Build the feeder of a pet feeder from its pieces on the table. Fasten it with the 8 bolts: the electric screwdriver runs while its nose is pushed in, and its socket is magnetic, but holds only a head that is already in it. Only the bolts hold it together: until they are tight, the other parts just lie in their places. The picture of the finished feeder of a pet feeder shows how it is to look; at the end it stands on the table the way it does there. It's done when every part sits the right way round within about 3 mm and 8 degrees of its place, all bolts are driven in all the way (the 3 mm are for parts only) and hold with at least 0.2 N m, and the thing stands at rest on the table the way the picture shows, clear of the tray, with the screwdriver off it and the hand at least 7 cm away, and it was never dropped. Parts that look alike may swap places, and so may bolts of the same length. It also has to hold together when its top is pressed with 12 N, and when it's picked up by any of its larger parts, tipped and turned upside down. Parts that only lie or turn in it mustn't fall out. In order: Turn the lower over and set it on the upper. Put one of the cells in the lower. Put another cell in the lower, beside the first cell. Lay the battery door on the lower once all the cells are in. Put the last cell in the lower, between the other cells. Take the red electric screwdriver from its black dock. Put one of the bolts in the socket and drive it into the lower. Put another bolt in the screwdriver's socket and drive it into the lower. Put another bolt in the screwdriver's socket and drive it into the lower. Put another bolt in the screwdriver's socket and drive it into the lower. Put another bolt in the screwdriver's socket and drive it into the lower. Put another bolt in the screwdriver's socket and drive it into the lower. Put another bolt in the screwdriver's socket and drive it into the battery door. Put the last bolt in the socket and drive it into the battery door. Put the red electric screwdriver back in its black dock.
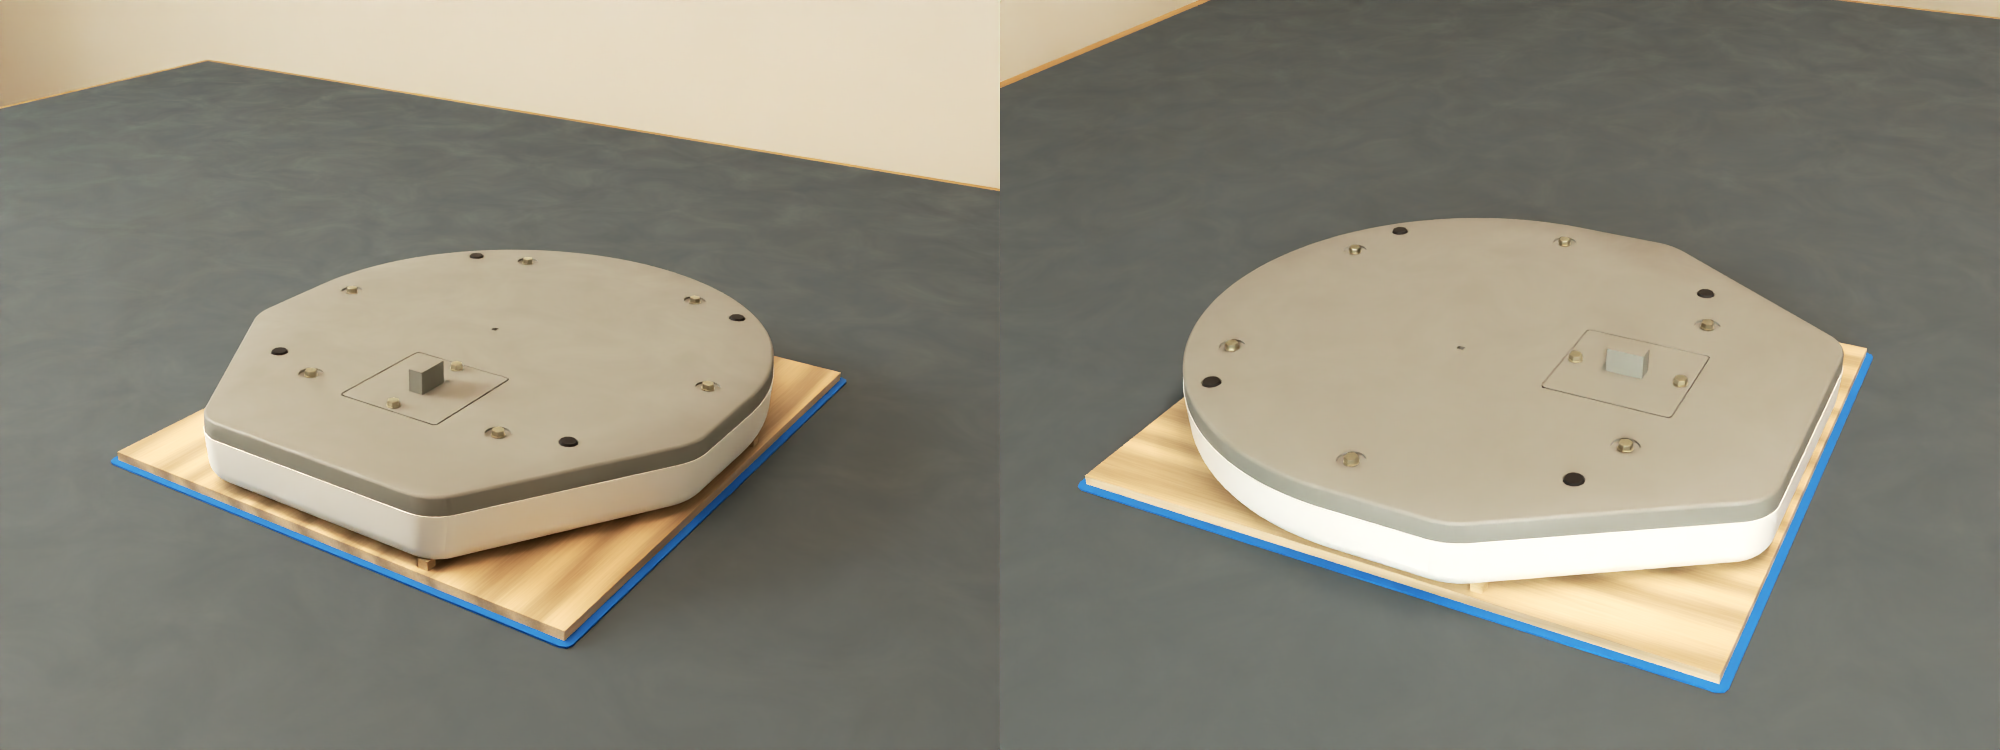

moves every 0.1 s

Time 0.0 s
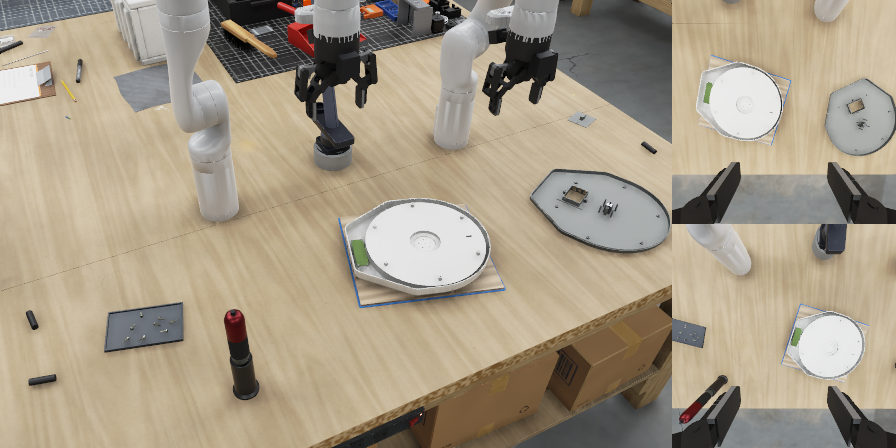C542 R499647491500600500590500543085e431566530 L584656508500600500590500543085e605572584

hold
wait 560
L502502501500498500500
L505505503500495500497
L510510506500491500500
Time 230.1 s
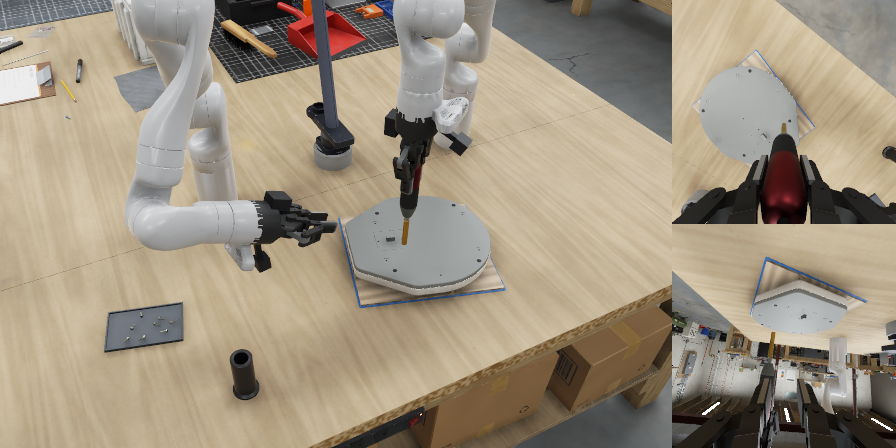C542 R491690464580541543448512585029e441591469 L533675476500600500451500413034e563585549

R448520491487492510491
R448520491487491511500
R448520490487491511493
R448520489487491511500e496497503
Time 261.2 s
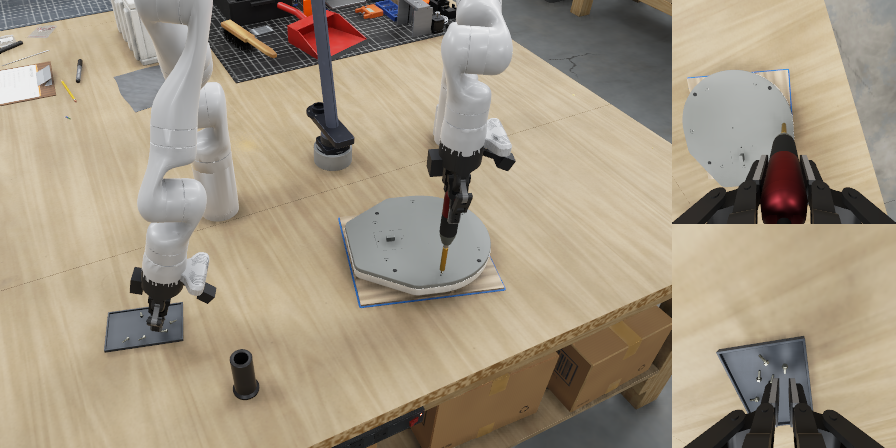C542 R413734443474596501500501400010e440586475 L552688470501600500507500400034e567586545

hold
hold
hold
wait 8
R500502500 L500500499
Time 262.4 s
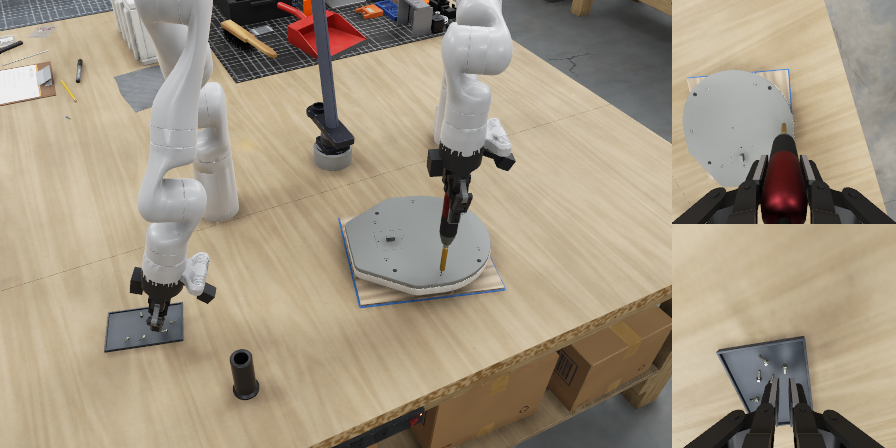C542 R413734443474596501500501400010e440586475 L552688470501600500507500400034e567586545

R500505499499501500500 L499501499
R500508499 L499502500
R500508500 L500502500
R500506500500500500490 L501502500
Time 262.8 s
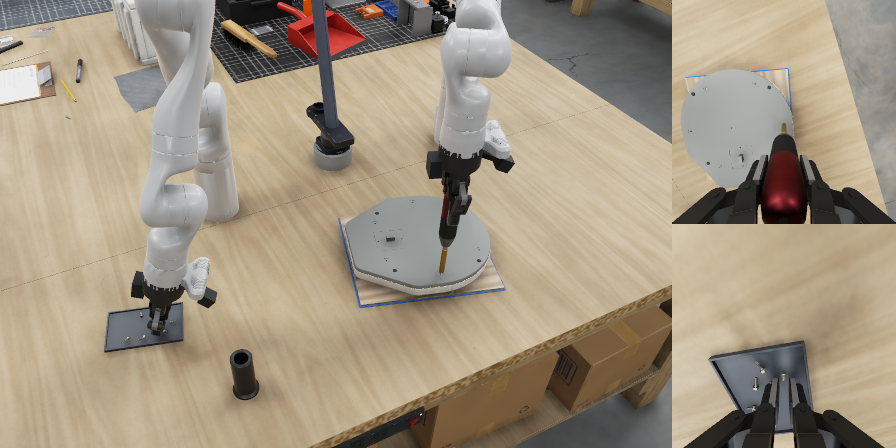C542 R413737443474596500499500400010e441588472 L552689470501600500507500400034e566587545

L501501500
L500501500
hold
hold
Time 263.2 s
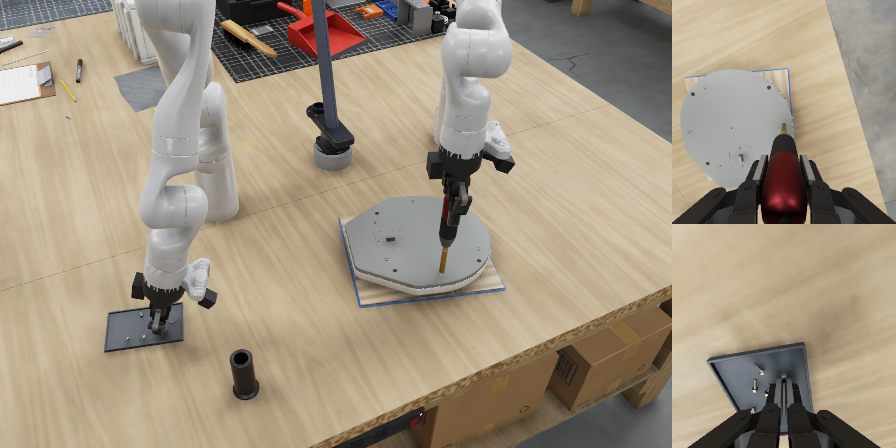C542 R413738443474596500499500400002e441588472 L552689470501600500507500400034e567587545

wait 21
L500500500
L500499500
L500499501
hold
L500500501
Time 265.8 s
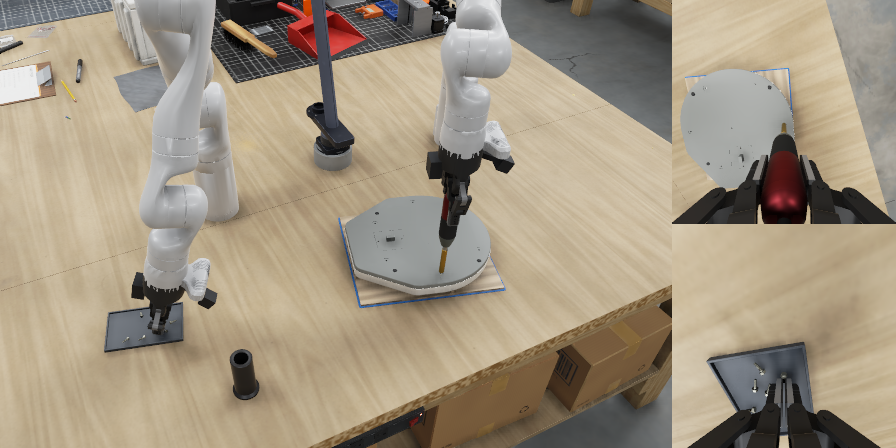C542 R413738443474596500499500400002e441588472 L552689471501600500507500400034e567587545

L500500500
hold
hold
L500499500
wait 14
R500498500
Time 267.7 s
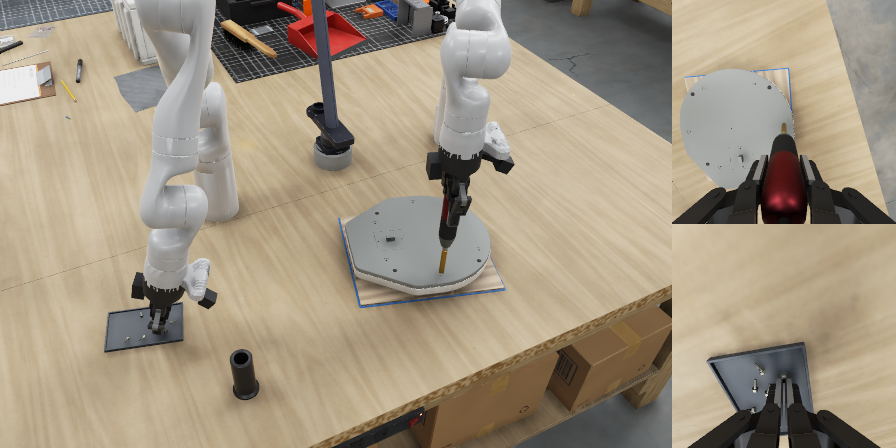C542 R413738443474596500499500400002e441588472 L552690471501600500507500400034e566587545

R500492500 L500501500
R503483500500499499500e497489515 L500502500
R510473502501499497500 L500503500
R521472506503498493500 L500503500
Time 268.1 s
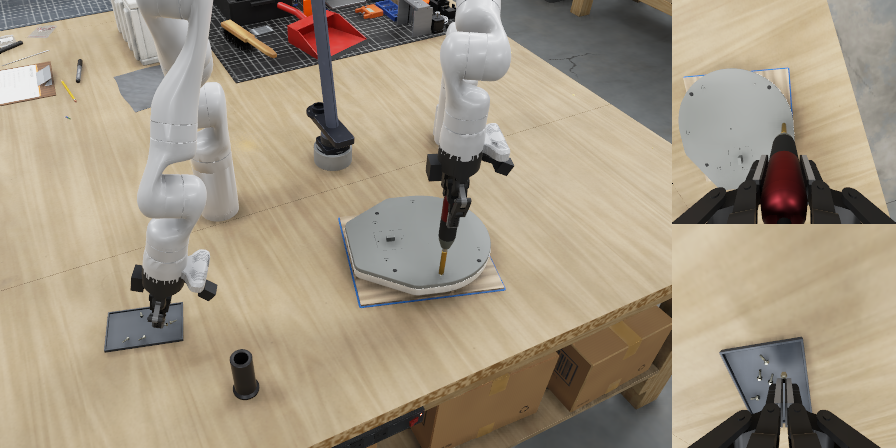C542 R414731443475597500500500400002e440583478 L552691470501600500507500400034e566587545

R534479511506496489500 L500503500
R544488516508494486500 L500505500
R549492517507493484500 L500506500
R550494519507494482500 L500506500
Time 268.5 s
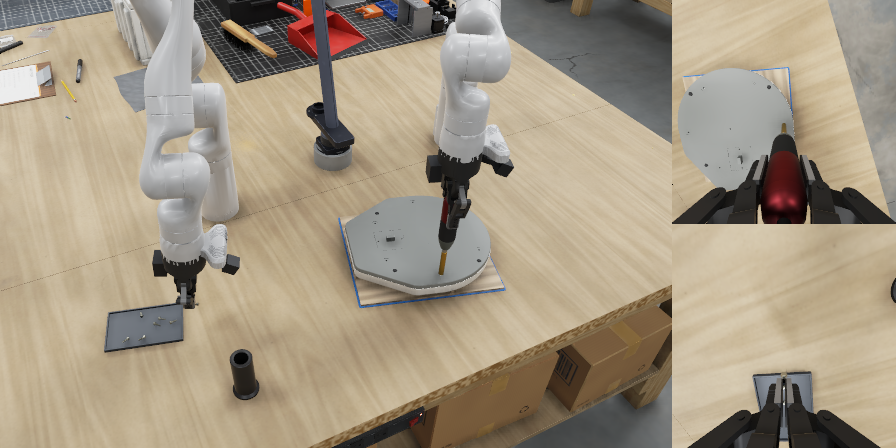C542 R431724449492599507509508401002e432579485 L552691470501600500507500400034e566587544

R550493518507494481500
R550493518506494481500 L500505500
R551493518506493482500
R552493518506493482500e485505493
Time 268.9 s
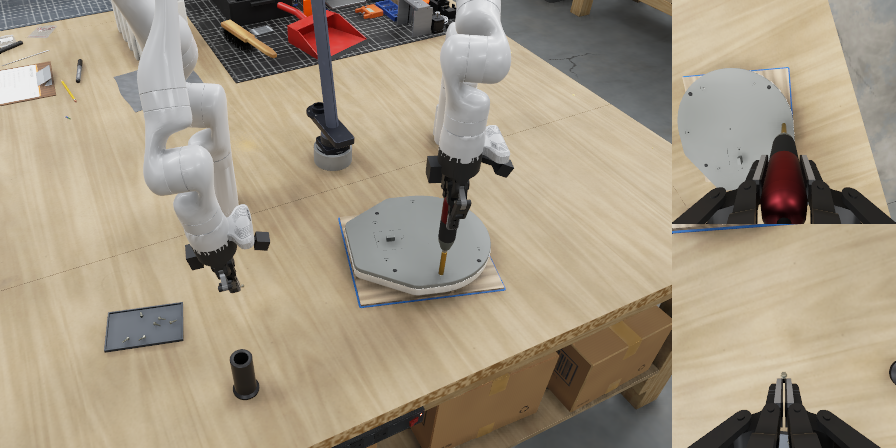C542 R452721456516597516521512403002e424579486 L552691470501600500507500400034e566587544

R551492516505494481500
R550493515504495480500
R551494516504494480500
R551493517503494481500
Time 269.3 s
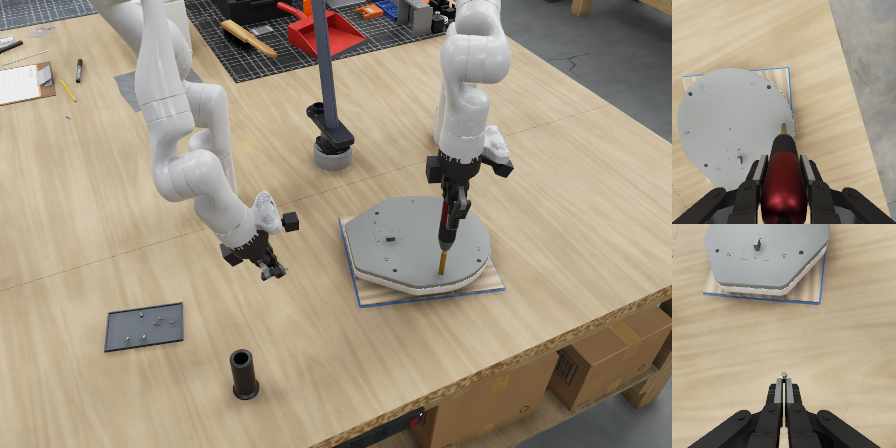C542 R473718462539589523533511406002e417582481 L552691470501600500507500400034e566587544

R550493517503495481500
R546493517503496482500 L500505501
R539495515502497484500e483520478
R529496511501498488500
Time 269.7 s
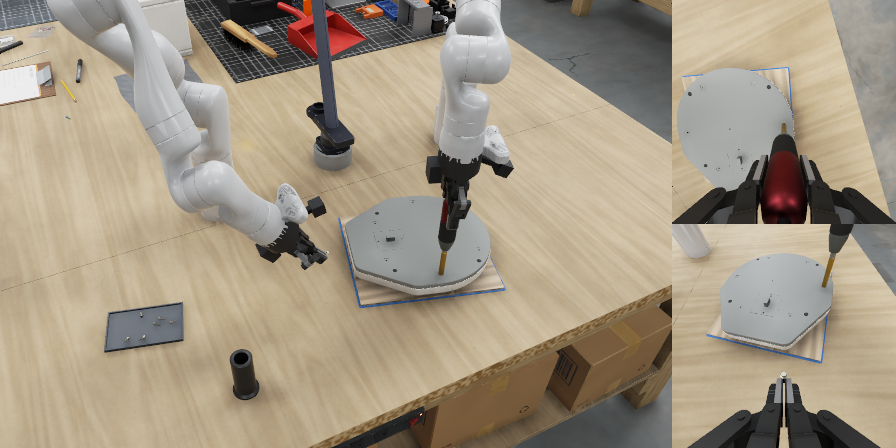C542 R492715469557577529541505409002e411589472 L552691470501600500507500400034e566587544

R519498507501499492500
R511499504501499495500 L501505500
hold
R501500501500500499500
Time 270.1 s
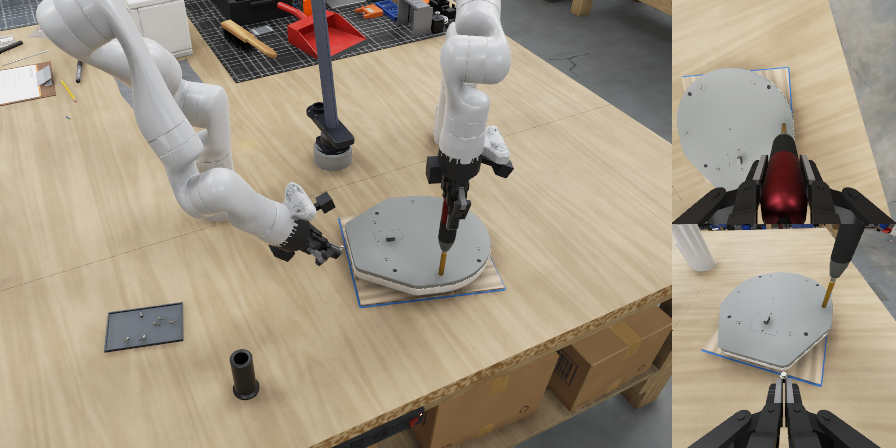C542 R498715471562572531543502410002e408593468 L552692470501600500507500400034e566587544

L500506500
hold
hold
L501505501
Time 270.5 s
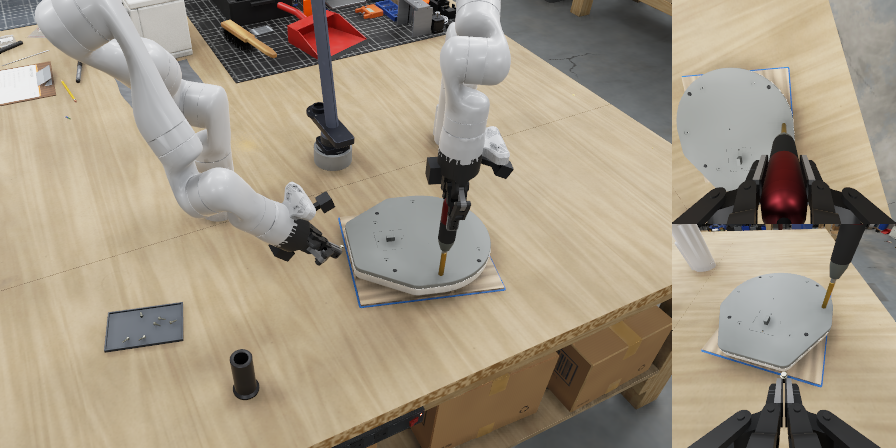C542 R498715471562572531543502410002e408593468 L552692470501600500507500400034e566587544

hold
hold
hold
hold
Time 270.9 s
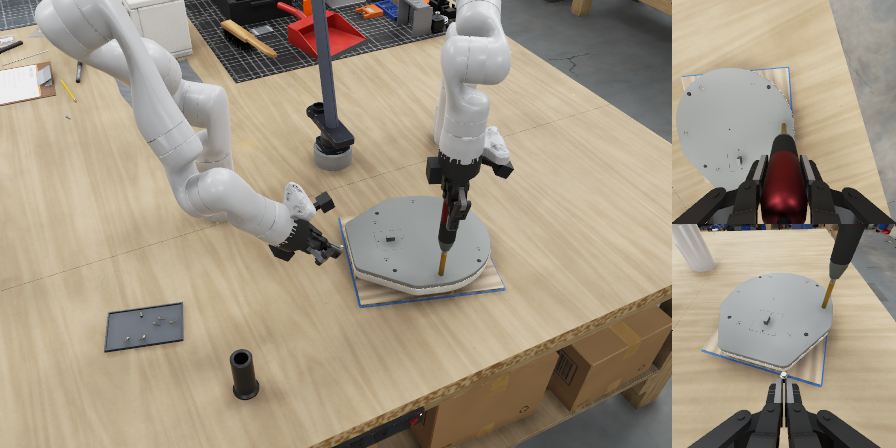C542 R498715471562572531543502410002e408593468 L552692470501600500507500400034e566587544

L500505500
hold
hold
hold
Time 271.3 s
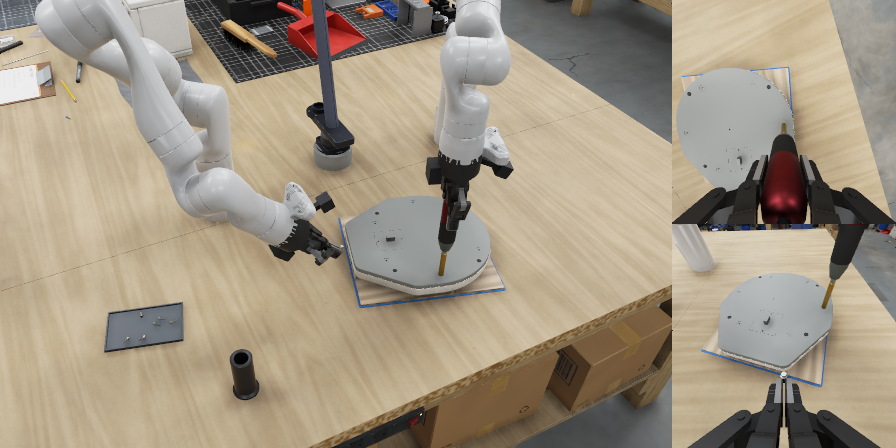C542 R498715471562572531543502410002e408593468 L552692470501600500507500400034e566587544

L501505500
hold
hold
L500505500
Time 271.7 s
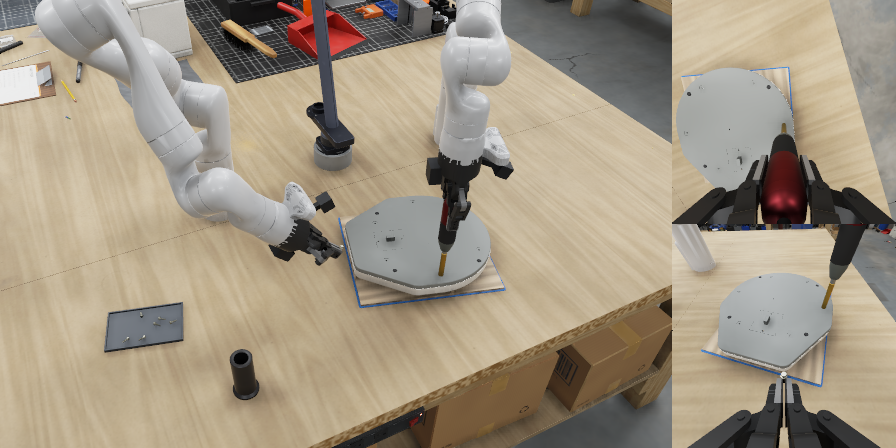C542 R498715471562572531543502410002e408593468 L552692470501600500507500400034e566587544

hold
hold
L500505501
hold
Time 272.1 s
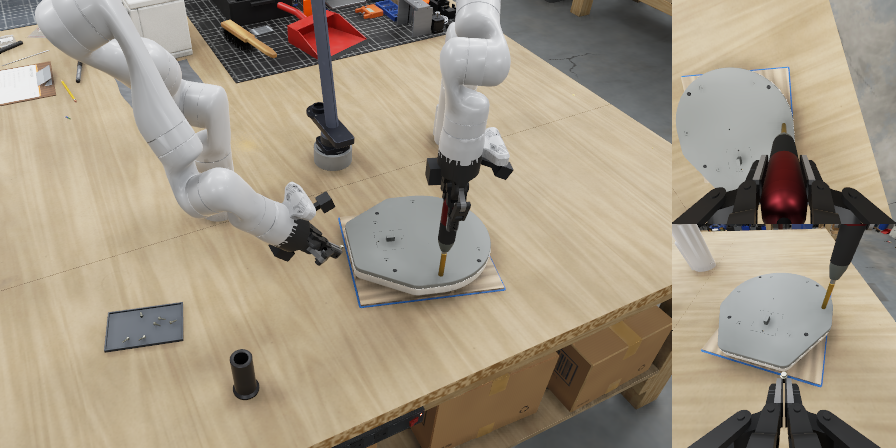C542 R498715471562572531543502410002e408593468 L552692470501600500507500400034e566588544

hold
L500505500
hold
hold
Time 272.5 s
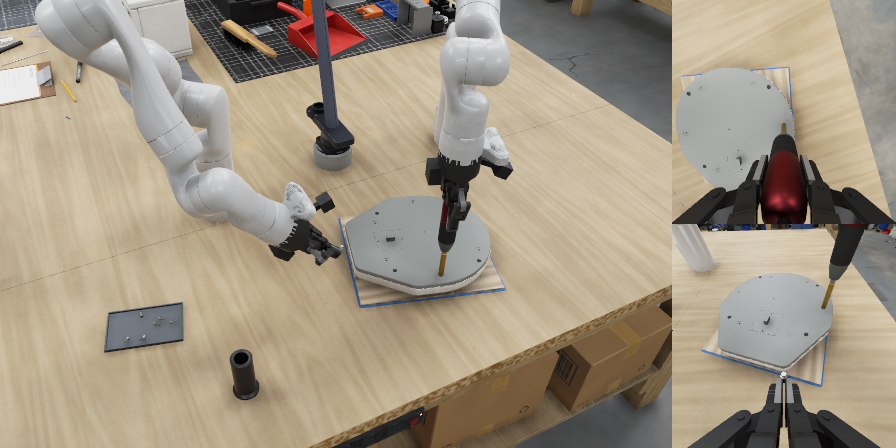C542 R498715471562572531543502410002e408593468 L552692470501600500507500400034e566587544

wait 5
L500504500
L500501500
L500497500
L500493500
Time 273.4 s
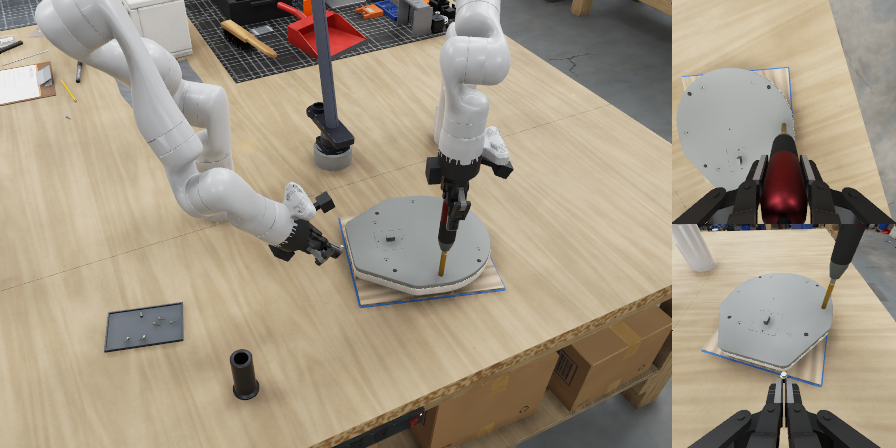C542 R498715471562572531543502410002e408593468 L552692470501600500507500400034e566587544

L500487500
L500477499
L500476499
L500483500
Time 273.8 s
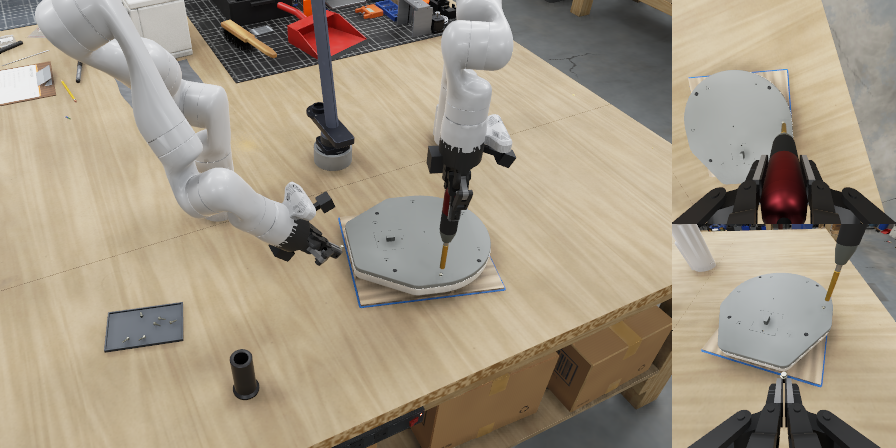C542 R498715471562572531543502410002e408593468 L552685470501600500507500400034e566586546

L501489500
hold
hold
hold
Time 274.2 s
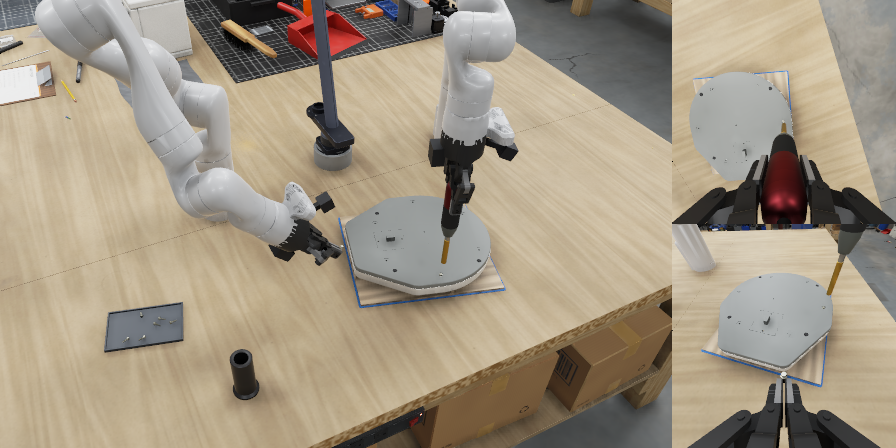C542 R498715471562572531543502410002e408593468 L553682470501600500507500400034e567586546

hold
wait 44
L499499501
L497498501500502501500
L493496502499503502500
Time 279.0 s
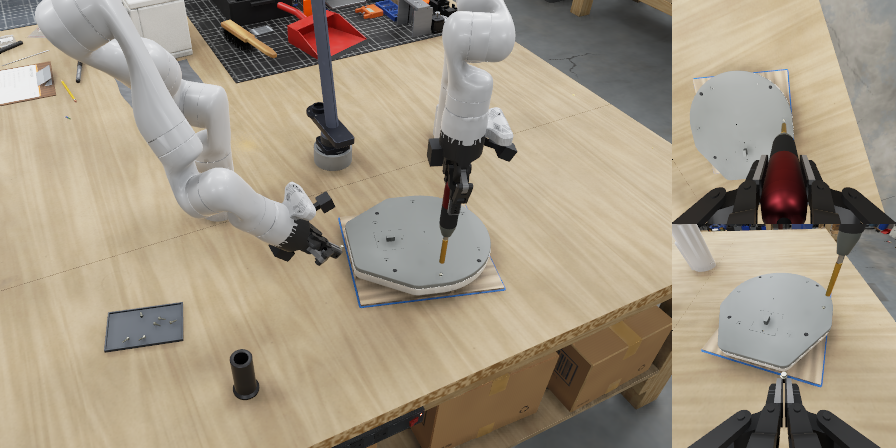C542 R498715471562572531543502410002e408593468 L552682470500600500505500400034e567586546

L488493503498506503500
L481492505497509504500
L476490506497512505500
L472487507496513507500
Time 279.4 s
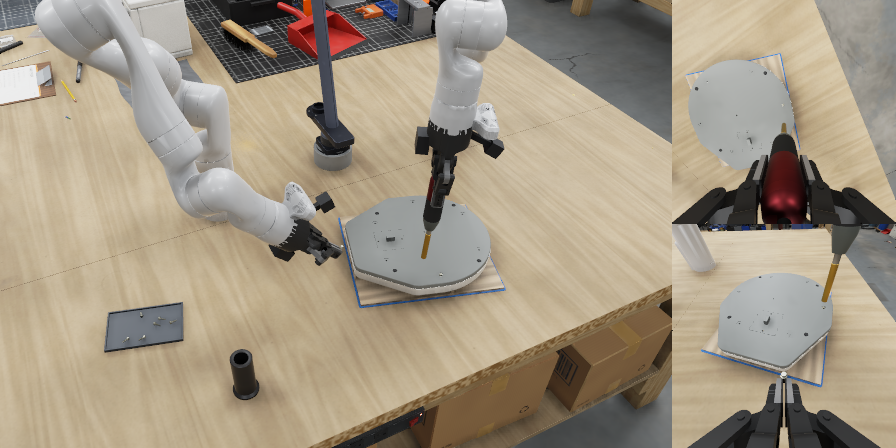C542 R498715471562572531543502410002e408593468 L543679473493600496491495400034e568583550

L471486508495514508500
L471487508494515507500
L470487508493515507500
L469487508493515507500
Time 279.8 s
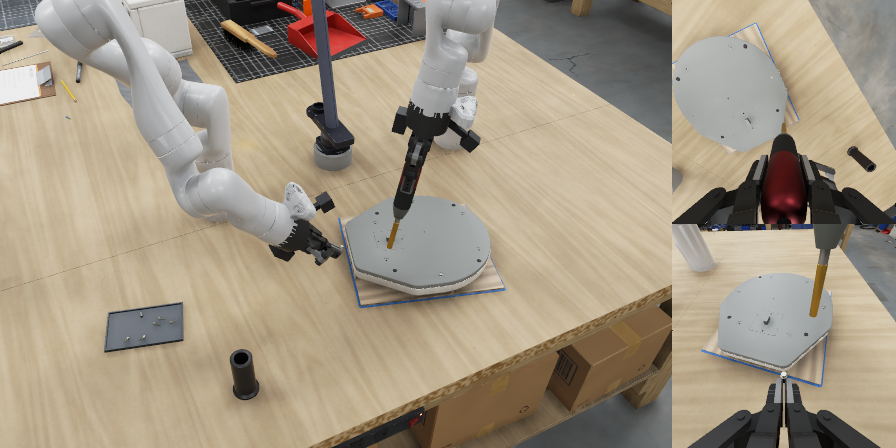C542 R498715471562572531543502410002e408593468 L530674476482598490471485406034e570579556

L470487508493514507500
L470488508493514506500
L472494506493512505500
L476501504495509504500
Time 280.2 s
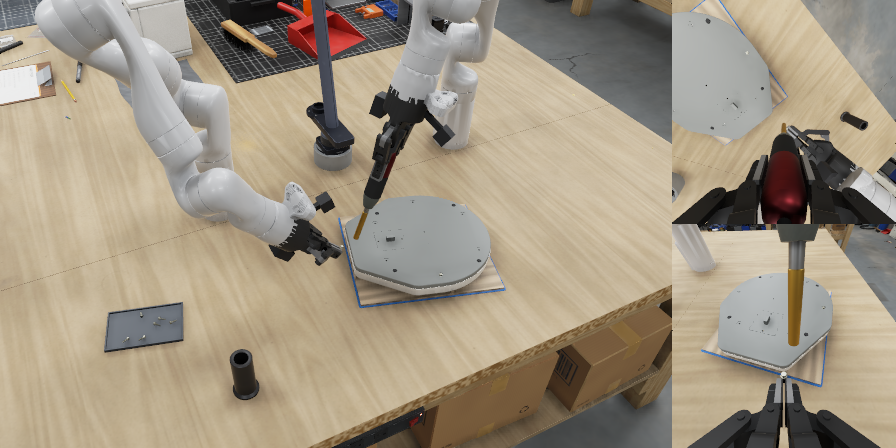C542 R498715471562572531543502410002e408593468 L518671479472595485455473415034e571576561

L484508502497505503500
L491509499
L497506499
hold
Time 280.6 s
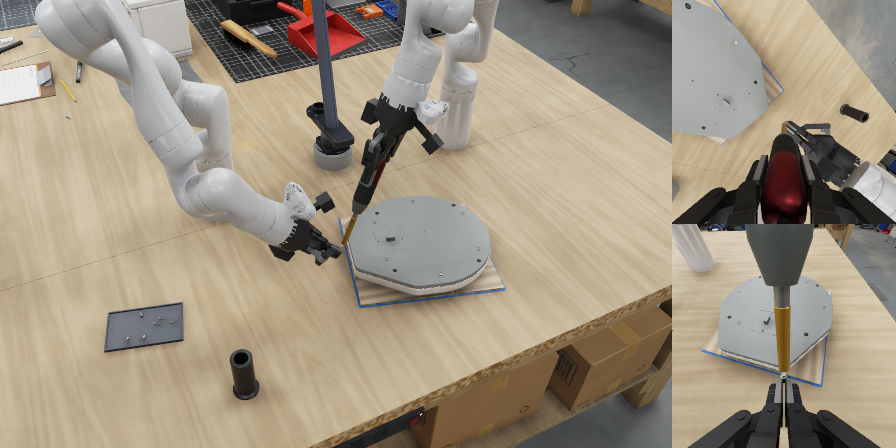C542 R498715471562572531543502410002e408593468 L515674479469594484453471416034e571577560

R500499500
hold
L500499499
hold
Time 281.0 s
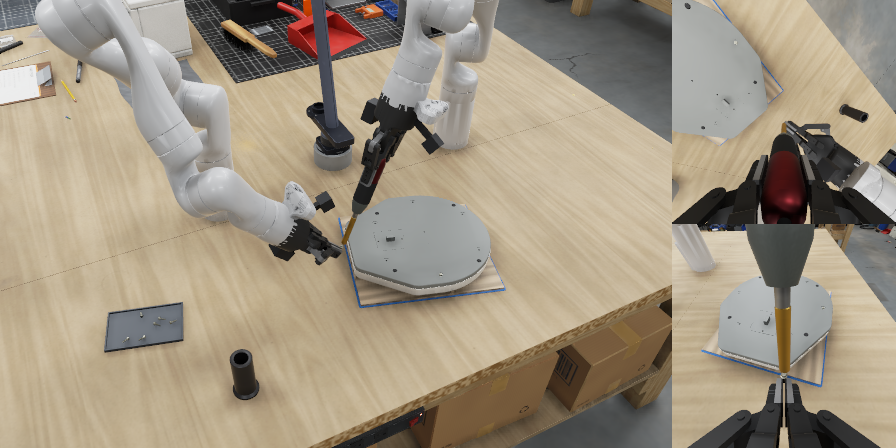C542 R498714471562572531543502410002e408593469 L515674479469594484454471416034e571577560

hold
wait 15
L499500500
L498502500
L497504500
